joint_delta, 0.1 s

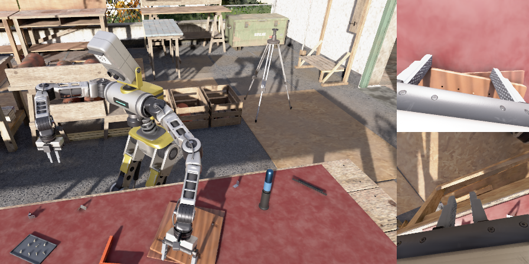R joints 97 33 -100 97 -85 83 -156, 457 -121 142, 0 0 -100, -63 78 0, 26. L joints 56 72 -71 44 -80 54 -21, 446 666 23, 33 6 -94, 20 -98 0, 110. Torso joints 365. Base. Camera 899 1111 1005, -67 -52 -53, -61 79 0

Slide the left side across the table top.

R500501500501500500501500 L490520497533500490521500 B500500500
